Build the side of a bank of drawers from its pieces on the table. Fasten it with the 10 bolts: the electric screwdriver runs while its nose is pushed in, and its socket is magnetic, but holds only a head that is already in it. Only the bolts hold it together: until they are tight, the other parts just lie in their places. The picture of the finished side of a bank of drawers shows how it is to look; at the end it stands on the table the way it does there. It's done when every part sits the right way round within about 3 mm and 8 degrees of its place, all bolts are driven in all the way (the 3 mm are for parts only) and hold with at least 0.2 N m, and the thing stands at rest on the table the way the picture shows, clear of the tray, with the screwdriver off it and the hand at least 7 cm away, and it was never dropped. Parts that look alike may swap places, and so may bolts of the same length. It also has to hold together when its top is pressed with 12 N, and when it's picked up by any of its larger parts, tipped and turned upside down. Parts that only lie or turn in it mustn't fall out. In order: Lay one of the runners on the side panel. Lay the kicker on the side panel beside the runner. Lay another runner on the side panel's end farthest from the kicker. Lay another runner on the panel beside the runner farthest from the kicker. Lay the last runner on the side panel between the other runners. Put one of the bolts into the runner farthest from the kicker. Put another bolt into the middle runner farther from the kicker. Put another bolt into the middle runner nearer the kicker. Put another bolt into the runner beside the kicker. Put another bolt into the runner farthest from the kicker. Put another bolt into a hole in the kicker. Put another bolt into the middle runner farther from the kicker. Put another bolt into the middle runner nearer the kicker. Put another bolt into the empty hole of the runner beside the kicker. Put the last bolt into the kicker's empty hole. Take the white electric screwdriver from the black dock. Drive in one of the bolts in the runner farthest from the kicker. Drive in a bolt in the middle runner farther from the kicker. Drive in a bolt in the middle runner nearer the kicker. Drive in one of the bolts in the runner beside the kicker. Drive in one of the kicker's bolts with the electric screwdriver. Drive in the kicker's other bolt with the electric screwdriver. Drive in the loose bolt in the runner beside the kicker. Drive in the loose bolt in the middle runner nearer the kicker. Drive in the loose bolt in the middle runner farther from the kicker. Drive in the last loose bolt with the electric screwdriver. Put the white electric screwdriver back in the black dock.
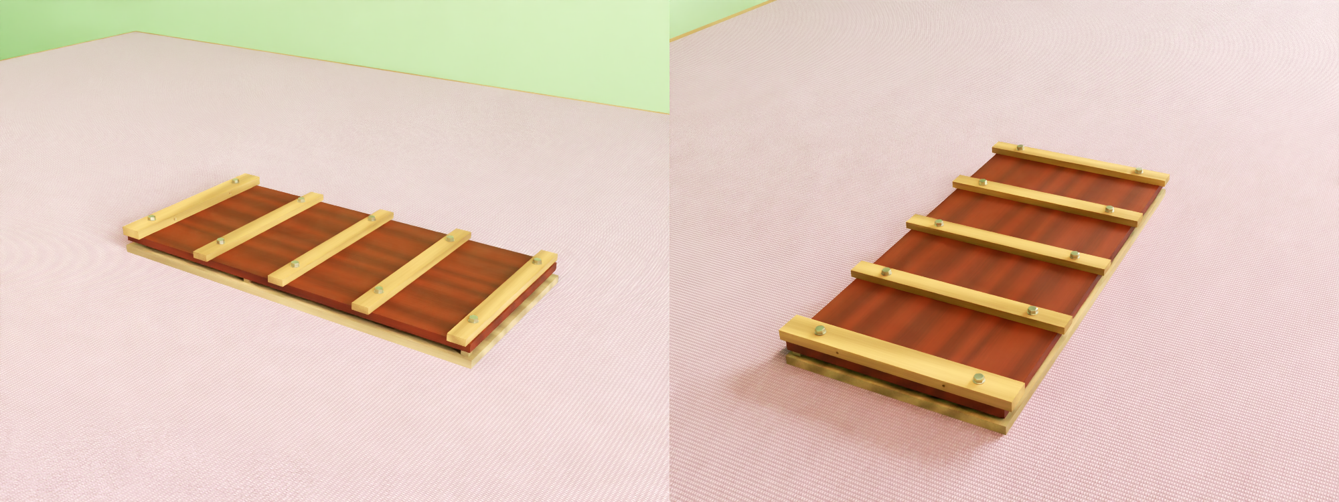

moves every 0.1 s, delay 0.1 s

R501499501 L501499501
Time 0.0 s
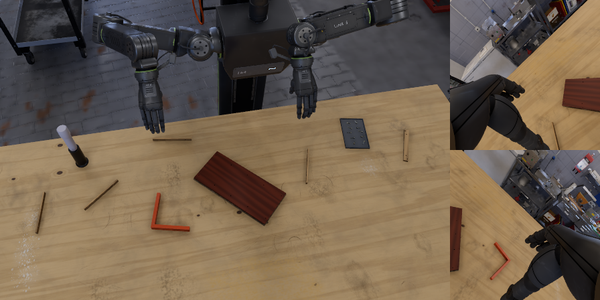C557 R449713416500600500519500402081t513490603i518589604m503589605r489590602l476588586e402699493 L552716430500600500481500598081t513510603i518411604m503410605r489410602l476412586e618669482

hold
hold
L501500502
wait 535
R501498502 L501498501
R501495502 L501495501e500495499
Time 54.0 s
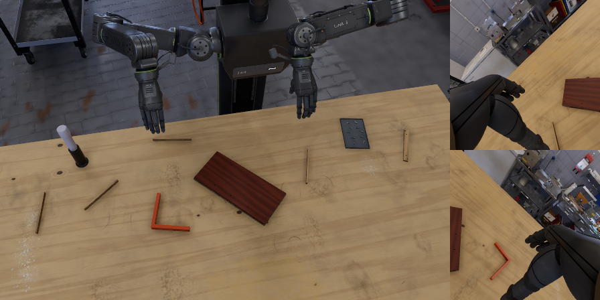C557 R450713415500600500519500402081t513490603i518589604m503589605r489590602l476588586e402699493 L552716430500600500481500598081t513510603i518411604m503410605r489410602l476412586e618669483

R501488502 L501488501e500489499
R501481502 L501481501e500481499
R501474501 L501474502e500475500
R501468501e500468500 L501468502e500468500
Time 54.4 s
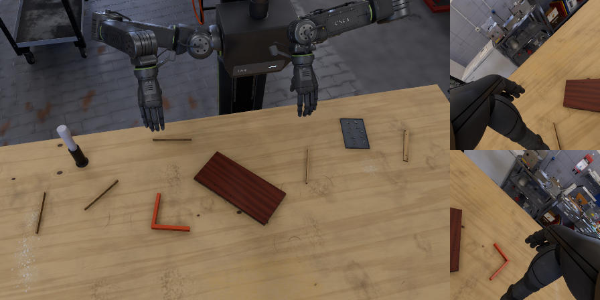C557 R450710416500600500519500402081t513490603i518589604m503589605r489590602l476588586e402695493 L552712430500600500481500598081t513510603i518411604m503410605r489410602l476412586e619666482

R500463501e500464500 L501464502e500463499
R500460502e499461500 L501461501e500459498
R500458502e498458499 L501459501e501456497
R501458502e497457498 L501458501e502453495
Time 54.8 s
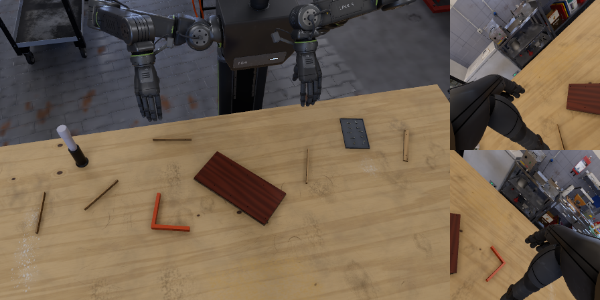C557 R449697416500600500519500402081t513490603i518589604m503589605r489590602l476588586e403683493 L552700430500600500481500598081t513510603i518411604m503410605r489410602l476412586e618655484

R501459501e496457498 L501459502e503452493
R501462501e494460497 L501463502e504452490
R501467501e493463497 L501467501e505454489
R501472502e492468497 L501473501e506457487
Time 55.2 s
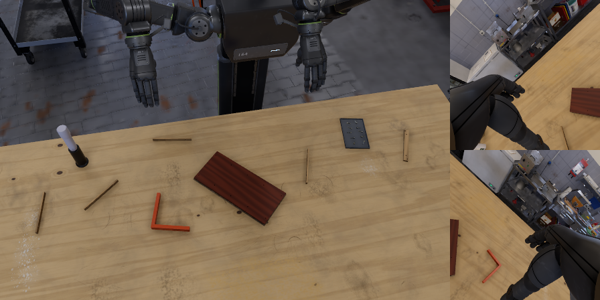C557 R449683416500600500519500402081t513490603i518589604m503589605r489590602l476588586e405670494 L552685430500600500481500598081t513510603i518411604m503410605r489410602l476412586e617643486

R501479502e491474497 L501479501e506463487
R501486502e491482497 L501487502e507471487
Re492489497 Le506480488
hold
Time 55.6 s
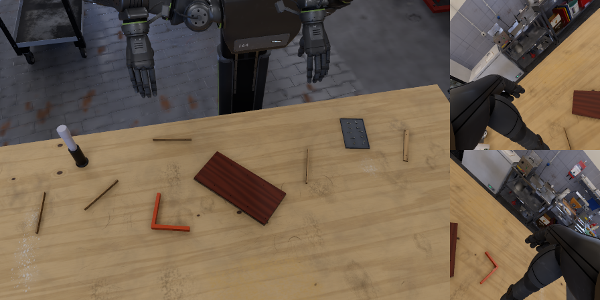C557 R449675416500600500518500402081t513490603i518589604m503589605r489590602l476588586e404661494 L552677430500600500481500598081t513510603i518411604m503410605r489410602l476412586e617633485

hold
hold
hold
hold
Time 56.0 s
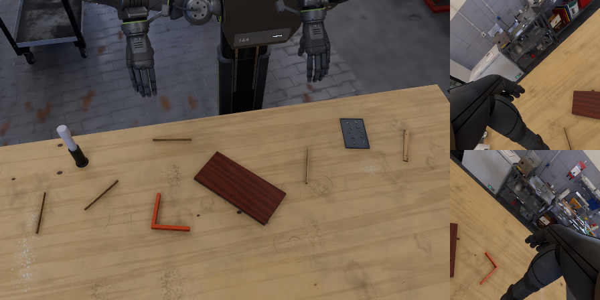C557 R449675415500600500519500402081t513490603i518589604m503589605r489590602l476588586e403660493 L552677430500600500481500598081t513510603i518411604m503410605r489410602l476412586e618631483

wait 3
Li499500500m500504500r500501500
Li498500500m500524497r500515501l500505502
Li496500500m501545480r500540492l502528506
Li496500500m501544466r502552467l506550491
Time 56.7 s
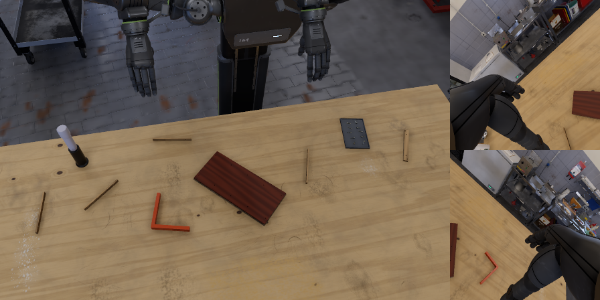C557 R449674416500600500519500402081t513490603i518589604m503589605r489590602l476588586e403660493 L552677430500600500481500598081t513510603i517411604m503419605r489414603l476414587e618631483

Lm501526463r502537454l506547467
Ll502525462
Ll501505476
Lm500501497l501499490
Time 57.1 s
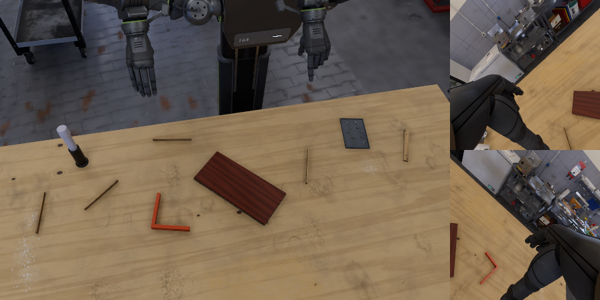C557 R449674416500600500519500402081t513490603i518589604m503589605r489590602l476588586e403660493 L552677430500600500481500598061t513511603i513412604m505463566r491466560l482469560e618631483

Lr500500498
Lm500500499
hold
Rm500499500
Ri498500500m500487500r500493501l500499501
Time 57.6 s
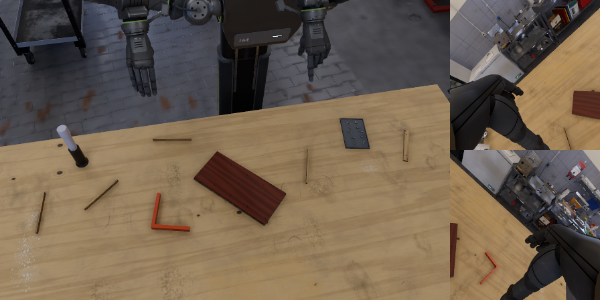C557 R449674416500600500519500402081t513490603i518589604m503589605r489590602l476588586e403660493 L552677430500600500481500598060t513511603i513412604m505464562r491466555l482468550e618631483

Ri497500500m500460488r500468497l501483506
Ri496500500m501454471r501447475l505457499
Ri497500500m502466461r502456458l506448476
Rm502486470r501478462l504466460
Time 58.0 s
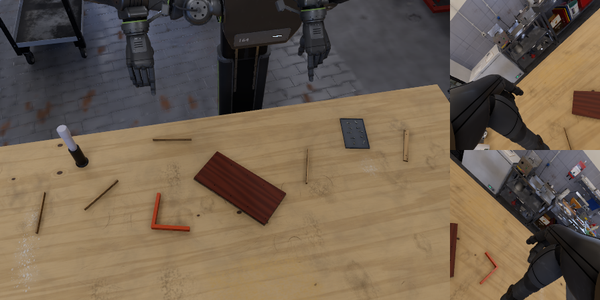C557 R449674416500600500519500402065t513490603i514589604m504544585r491544588l480555590e403660493 L552677430500600500481500598060t513511603i513412604m505463562r491466555l482468550e618631483

Rr500497479
Rr500500492l500501485
Rr501500496l500500496
Rr501500498l500500498
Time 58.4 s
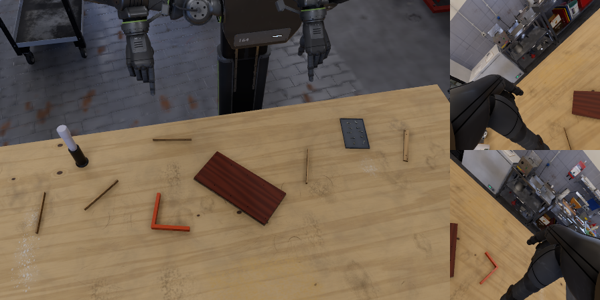C557 R449674416500600500519500402061t513489603i513589604m505537563r491534557l482533552e403660493 L552677430500600500481500598060t513511603i513412604m505463562r491466555l482468550e618631483

hold
Rt500503501i500497501 Lt500497501i500503501
Rt500508501i500492501 Lt500492501i500508498
Rt500511497i500489496 Lt500489497i500512493
Rt500512492i500488490 Lt500489492i500512488
Rt500511487i500489487 Lt500489487i500510488
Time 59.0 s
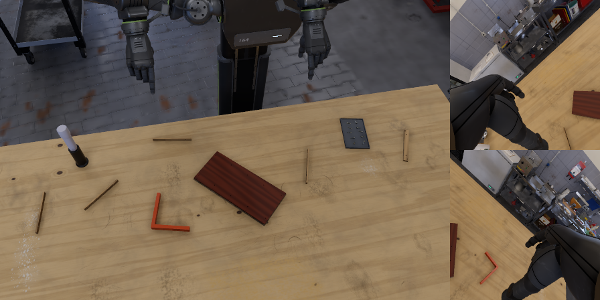C557 R449674416500600500519500402048t513497604i513580605m506537563r492534556l482533550e403660493 L552677430500600500481500598047t513503604i513422603m505463562r491466555l482468550e618631483

Rt500510489i500490491 Lt500490489i500510493
Rt500511494i500490496 Lt500488494i501510498
Rt501510497i501490499 Lt501489498i502510500
Rt502511499i501495500 Lt501489499i500505500
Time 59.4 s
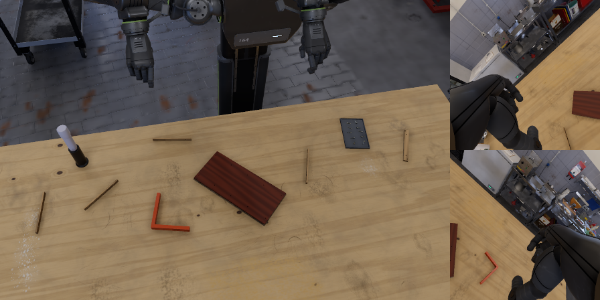C557 R449674416500600500519500402027t513512591i513565592m506537563r492534556l482533550e403660493 L552677430500600500481500598026t513489591i513436592m505463562r491466555l482468550e618631483

Rt501508500i501495500 Lt501493500i500503500
Rt499499500i500497499m500500499r500500499 Lt500499499i501505498m500500499l500499499
Rt500503498i502490496m500500497r500500498l501500498 Lt500493496i502513494m500500497r500500498l500500498
Rt501513494i503483491r500500497 Lt502484492i504520489
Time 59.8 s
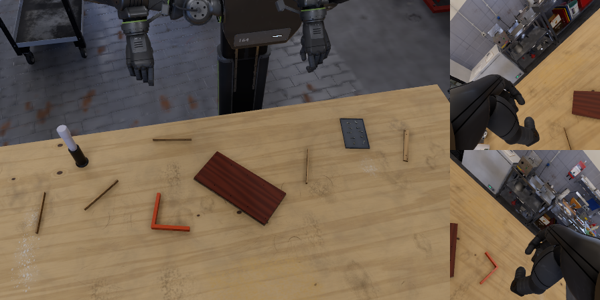C557 R449674416500600500519500402014t514521591i514558592m506537563r492534556l482533550e403660493 L552677430500600500481500598013t514479591i514443591m505463562r491466555l482467550e618631483

Rt502519492i504481490m500500497l501500498 Lt502484493i503515492m500500497r500500498l501500498
Rt502514495i502491497m500500497r500500498l501500498 Lt500505503i498490506m500500502r500500502l500500501
Rt500491504i498513506m500500502r500500502l500500502 Lt499509504i497487506r500500502
Ri497513507m500500504r500500502l500500502 Lt499509504i497488506
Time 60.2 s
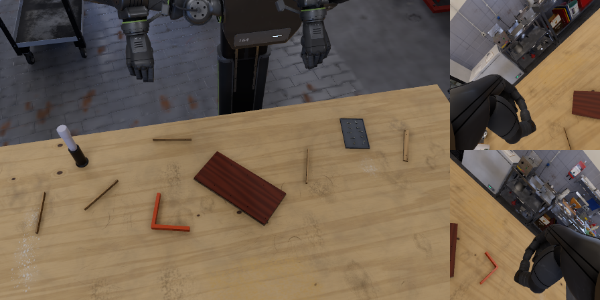C557 R449674416500600500519500402000t515533586i517543585m506537559r492534553l483533548e403660493 L552677430500600500481500598000t515468586i517456586m505464559r491466553l482467548e618631483

Rt499490504 Li499495502m500500502
Rr500500501l500500501 Lm500500501
hold
hold
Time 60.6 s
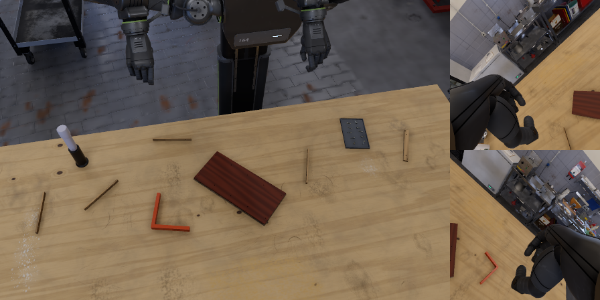C557 R449674416500600500519500402011t514523591i514556592m506537563r492534555l482533550e403660493 L552677430500600500481500598011t514477590i514444592m505464562r491466555l482468550e618631483

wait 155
R501500501
R501502500501502498500
R502505498503504493500
R503510496505508487500
R504516493508512481500 L501499501
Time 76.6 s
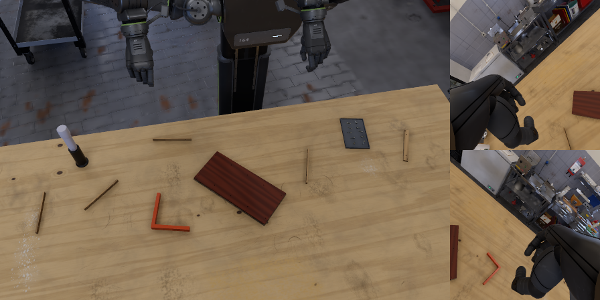C557 R450676415505600502515501401011t514523591i514556592m506537563r492534555l482533550e403661493 L552677430500600500481500598011t514477590i514444592m505464562r491466555l482468550e618631483

R506522490511517475500
R509527487516521470500
R512532485520524466500e497534482
R517537482525527463500
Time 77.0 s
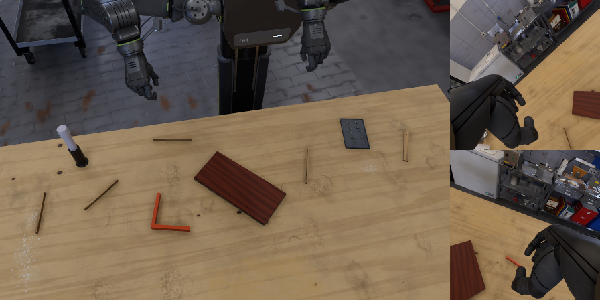C557 R453684411538592513496515401011t514523591i514556592m506537563r492534555l482533550e401668489 L552677430500600500481500598011t514477590i514444592m505464562r491466555l482468550e618631483

R523542479531530460500e501545474
R529547477538533459500e505548471
R537552476544534460500e510551468
R545557476551534462500
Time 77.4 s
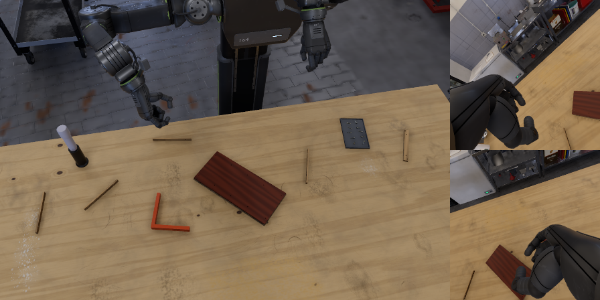C557 R462698403582554520480559422011t514523591i514556592m506537563r492534555l482533550e401683481 L552676430500600500481500598011t514477590i514444592m505464562r491466555l482468550e618631483

R555561478557533466500e522551463
R564563482564532470500
R573562485567531475500e535544460
R579558487569529481500
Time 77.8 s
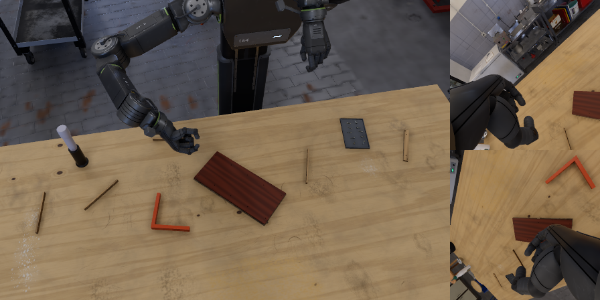C557 R483719395600504502496599490011t514523591i514556592m506537563r492534555l482533550e409702468 L552677430500600500481500598011t514477590i514444592m505464562r491466555l482468550e618631483

R583551489569528488500e546531457
R586544492569525495500e551522456
R588538496567523501500e555512456
R588533502565522507500
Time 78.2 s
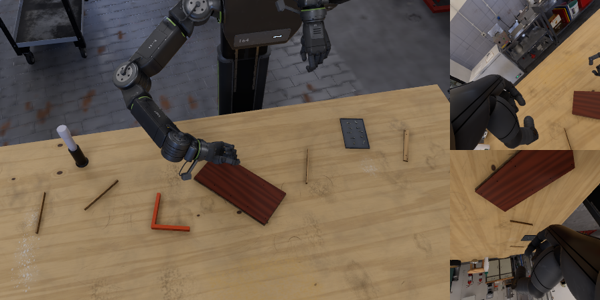C557 R513737389595502470520572567011t514523591i514556592m506537563r492534555l482533550e425715453 L552677430500600500481500598011t514477590i514444592m505464562r491466555l482468550e618631483

R586530509562520513500e561499460
R582526515559519517500
R576522519555519521500e562485467
R569519521550520524500
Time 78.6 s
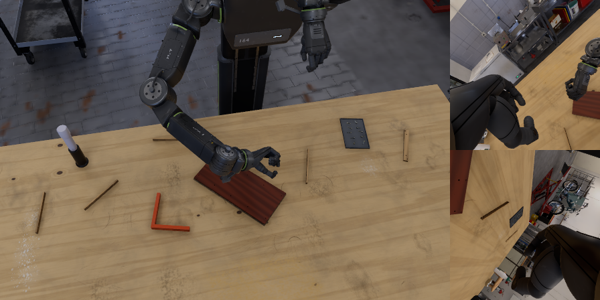C557 R543749392583544465534511593011t514523591i514556592m506537563r492534555l482533550e447716438 L552677430500600500481500598011t514477590i514444592m505464562r491466555l482468550e618631483

R561515521544521526500e560476477
R553512519538521527500
R545508517532522527500e554473487
R539505513527522526500
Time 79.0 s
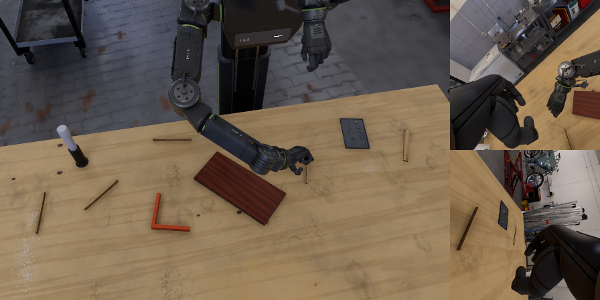C557 R564757399555581482558477578011t514523591i514556592m506537563r492534555l482533550e468709430 L552676430500600500481500598011t514477590i514444592m505464562r491466555l482468550e618630483

R533502510522523523500e546473495
R528500507518522521500
R524498504514521518500
R520496502510519515500
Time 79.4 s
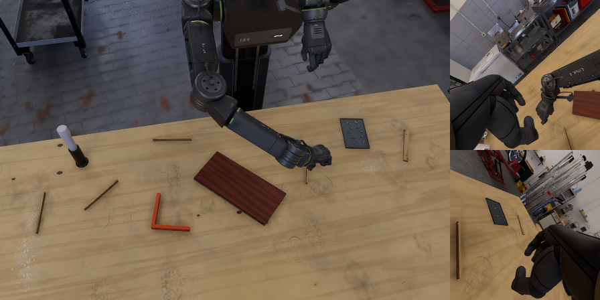C557 R576759403526596496583479552011t514523591i514556592m506537563r492534555l482533550e485700428 L552677430500600500481500598011t514477590i514444592m505464562r491466555l482468550e618630483

R516495501507517512500
R512495500505514509500
R509496500503511506500
R506497500502508504500e512491502
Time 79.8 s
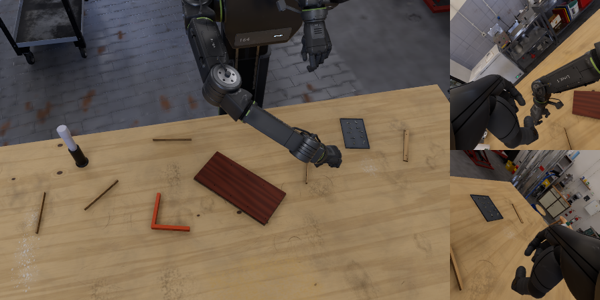C557 R581758403511599502594488533011t514523591i514556592m506537563r492534555l482533550e495694429 L553677430500600500481500598011t514477590i514444592m505464562r491466555l482468550e618630483

hold
hold
hold
R499499501
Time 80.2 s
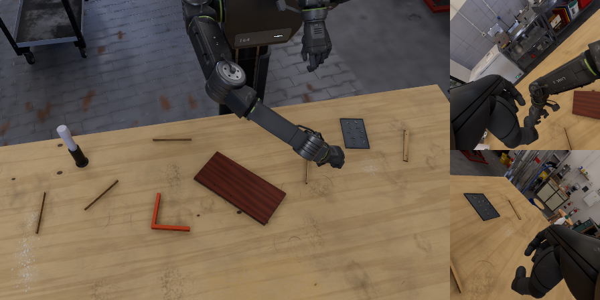C557 R582757402509600503596491527011t514523591i514556592m506537563r492534555l482533550e497691429 L553677430500600500481500598011t514477590i514444592m505464562r491466555l482468550e618630483

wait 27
R499499502t500502500i500498500
R498499506500500498500t500502499i500498499
R497499511501501494500t501508497i501493497m500500498r500500498l500500498
R494500517502501489500t501513494i502488494m500500497
